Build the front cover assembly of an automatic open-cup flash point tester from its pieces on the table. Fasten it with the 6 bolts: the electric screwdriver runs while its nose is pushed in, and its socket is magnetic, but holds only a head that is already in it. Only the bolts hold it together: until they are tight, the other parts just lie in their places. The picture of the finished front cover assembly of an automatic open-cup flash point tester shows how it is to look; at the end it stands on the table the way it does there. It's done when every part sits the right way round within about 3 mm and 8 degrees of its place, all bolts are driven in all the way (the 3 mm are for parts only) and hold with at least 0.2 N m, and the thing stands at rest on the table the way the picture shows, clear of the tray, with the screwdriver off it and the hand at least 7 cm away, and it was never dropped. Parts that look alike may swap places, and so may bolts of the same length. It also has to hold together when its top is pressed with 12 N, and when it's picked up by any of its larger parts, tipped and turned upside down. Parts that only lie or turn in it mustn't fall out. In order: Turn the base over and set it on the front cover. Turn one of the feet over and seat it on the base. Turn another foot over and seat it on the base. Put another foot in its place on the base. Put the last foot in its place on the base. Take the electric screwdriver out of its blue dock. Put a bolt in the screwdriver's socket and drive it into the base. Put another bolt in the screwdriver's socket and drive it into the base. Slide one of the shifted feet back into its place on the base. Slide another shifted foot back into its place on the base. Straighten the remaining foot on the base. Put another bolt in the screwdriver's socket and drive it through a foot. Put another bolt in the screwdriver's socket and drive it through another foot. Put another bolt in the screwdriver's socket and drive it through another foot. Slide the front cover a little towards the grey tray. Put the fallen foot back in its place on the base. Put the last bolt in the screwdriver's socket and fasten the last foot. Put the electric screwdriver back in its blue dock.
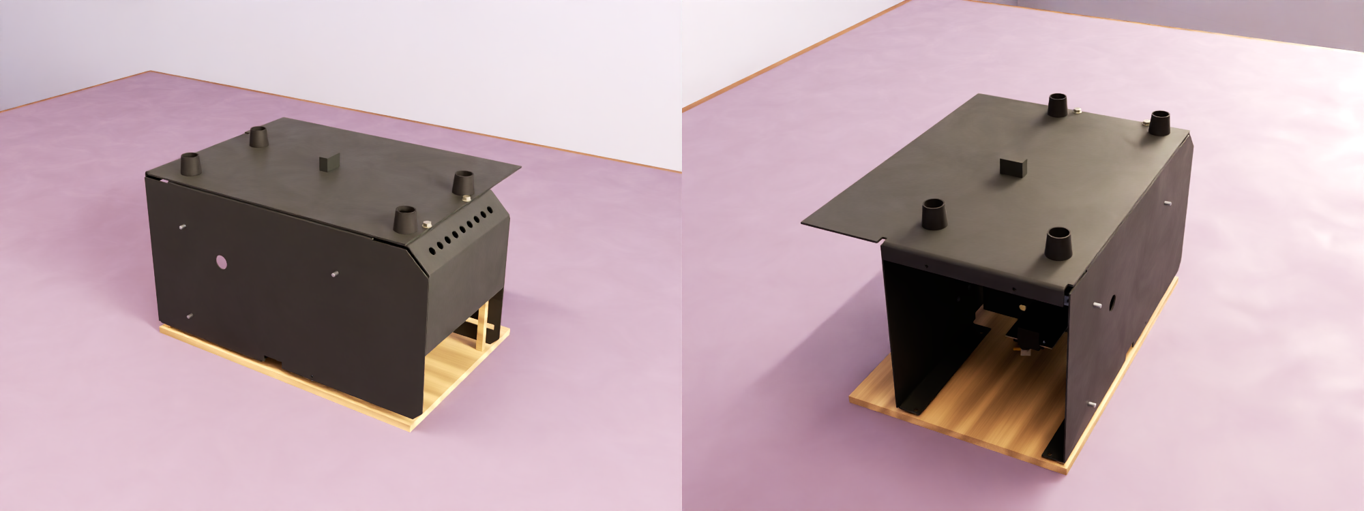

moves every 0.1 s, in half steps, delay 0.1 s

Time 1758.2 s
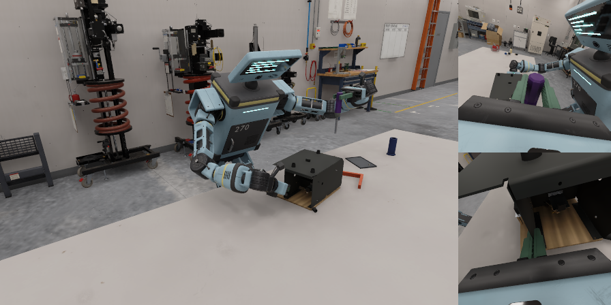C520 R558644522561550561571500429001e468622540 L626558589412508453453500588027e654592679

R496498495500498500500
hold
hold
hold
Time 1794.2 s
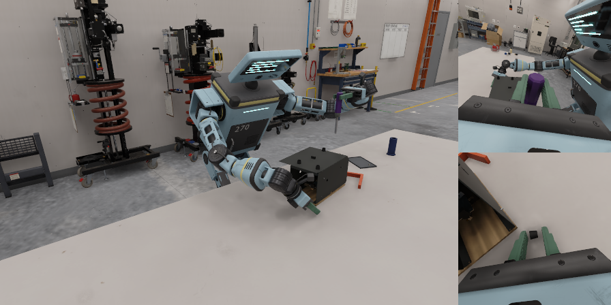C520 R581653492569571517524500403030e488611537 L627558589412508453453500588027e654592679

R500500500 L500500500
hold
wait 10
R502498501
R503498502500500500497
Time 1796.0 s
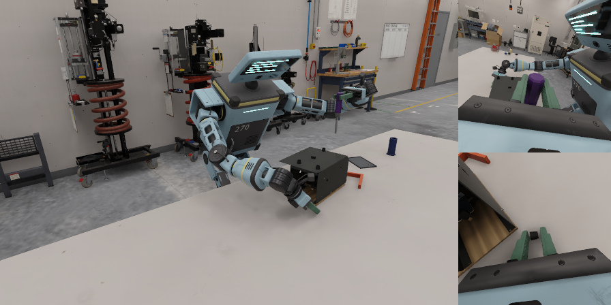C520 R581652493569571517524500403024e488611537 L627558589412508453453500588027e654592679

hold
R500500500500500500497
hold
R500498500500500500497
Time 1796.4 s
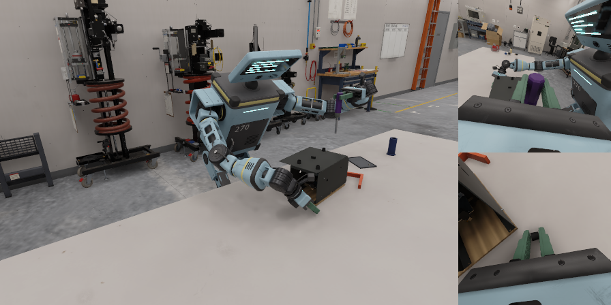C520 R581652493569571517524500403018e488611537 L627558589412508453453500588027e654592679

hold
R500500500500500500497
hold
hold
hold
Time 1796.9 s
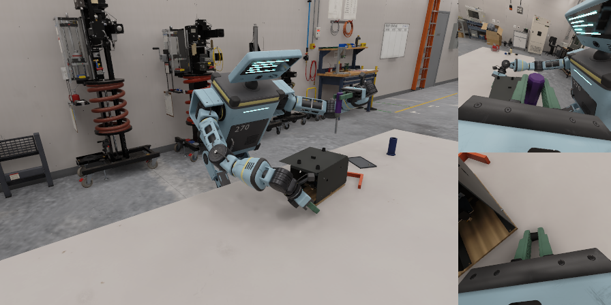C520 R581652493569571517524500403015e488611537 L627558589412508453453500588027e654592679

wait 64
R498498499
R496490499500504500500
R493482500500510500500
R486478500500522500500
R476474500500534500500
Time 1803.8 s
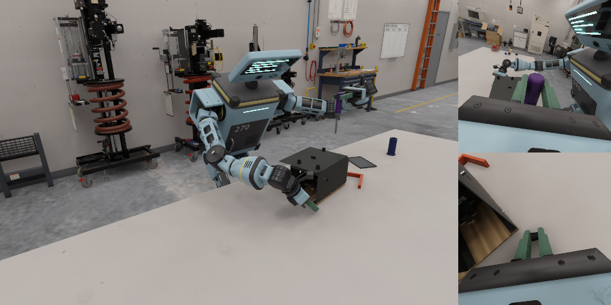C520 R581650492569571514520500402015e486611537 L627558589412508453453500588027e654592679

R463480501500544500500
R454488503500552500500
R449494504501556498500
R449498504501556498500
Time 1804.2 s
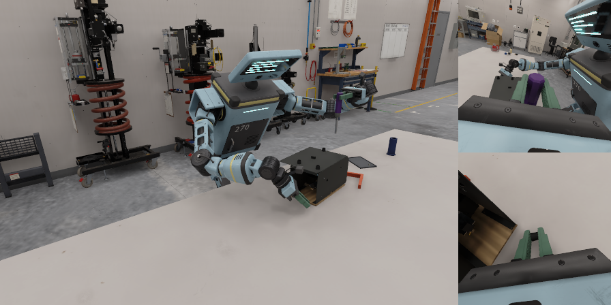C520 R573646493570571492488500401015e469616537 L627558589412508453453500588027e654592679

R449502504500556500500e454528521
R448504505500556500500
R446508504500556500500
R449510504500552500500
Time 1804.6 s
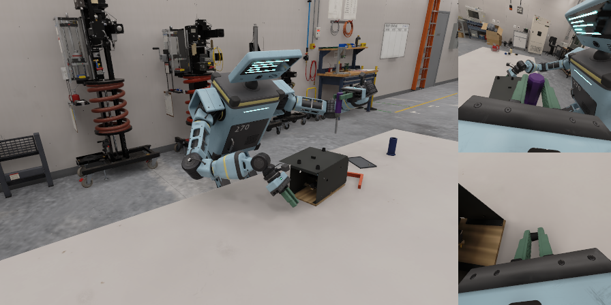C520 R560647494559571461445499417015e457622541 L627558589412508453453500588027e653592679

R459514503500544500500
R470516501500532500500
R484514499500520500500
R494512498
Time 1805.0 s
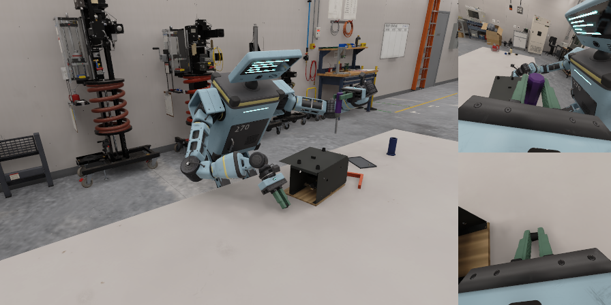C520 R553649495546571446424500435015e455627545 L627558589412508453453500588027e653592679

hold
hold
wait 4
R500500500500502500500
hold
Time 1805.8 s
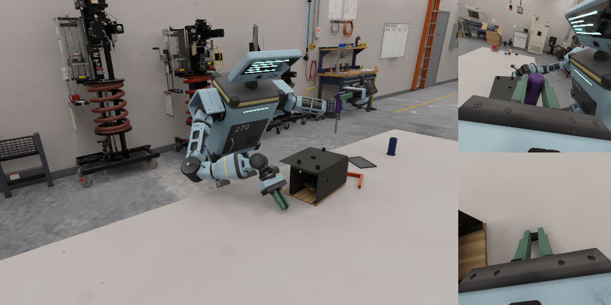C520 R552651494544571444422499438015e455628546 L627558589412508453453500588027e654592679

R502502501
R501504503
R501506503
R499506502
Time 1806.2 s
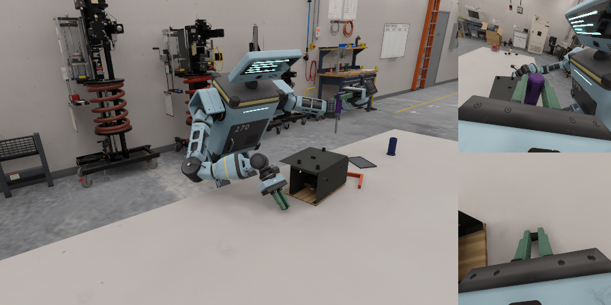C520 R552651495543571444421500438015e456628546 L627558589412508453453500588027e654592679

R498506499
R498504499
hold
R500502500
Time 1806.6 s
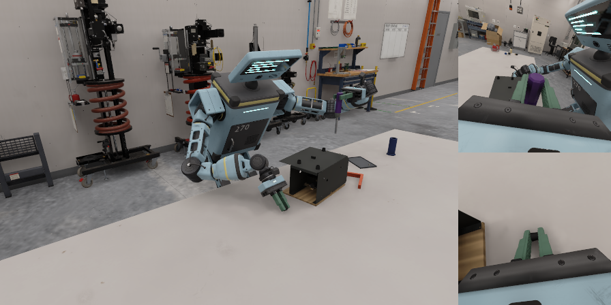C520 R552652495543571444421500438015e455629547 L627558589412508453453500588027e654592679

R500504500
hold
R500500500 L500500500
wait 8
R499500502500500500517
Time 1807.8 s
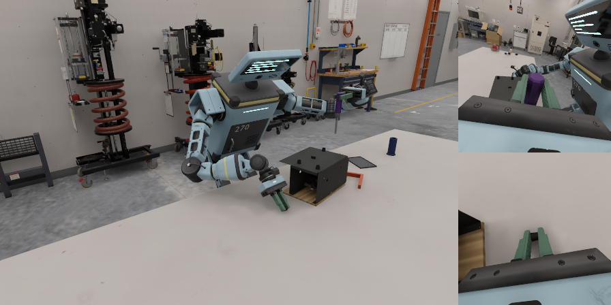C520 R552652494543571444421499438015e455629547 L627558589412508453453500588027e653592679

hold
R500500500
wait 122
R500498500
R500494500
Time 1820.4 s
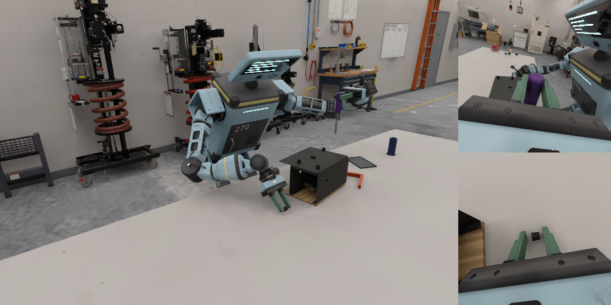C520 R552652495543571444421499438032e455629547 L627558589412508453453500588027e653592679

R500488500
R499482502
R499476502
R500474500
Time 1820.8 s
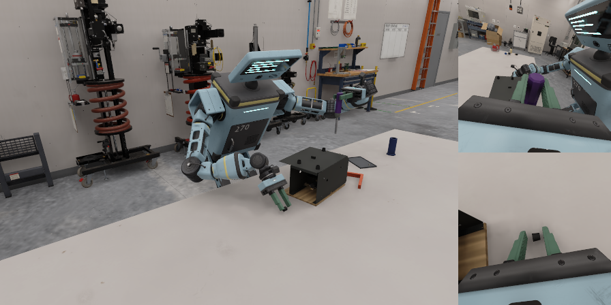C520 R552651495543571444421499438032e455628546 L627558589412508453453500588027e653592679

R498478499
R498486499
R500492500
hold
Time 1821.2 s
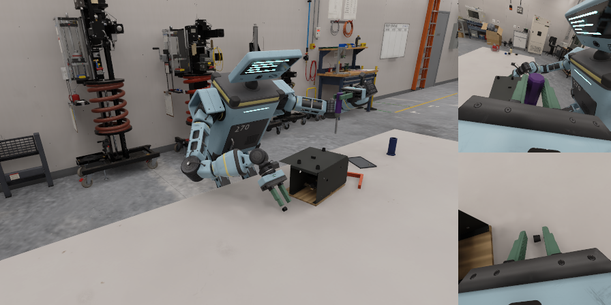C520 R552646495543571444421499438032e456627545 L627558589412508453453500588027e653592679

hold
hold
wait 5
Re494484488
Re485464475
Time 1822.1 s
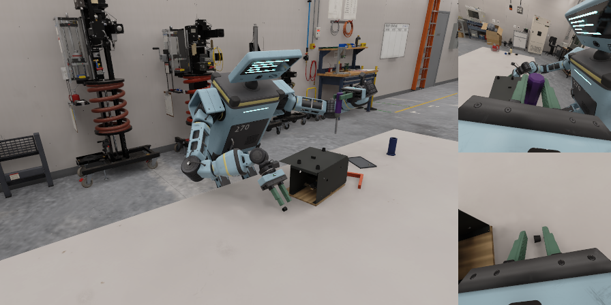C520 R552645495543571444421499438032e456626545 L627558589412508453453500588027e653592679

Re483452469
Re484450470
Re488450472
Re489450473
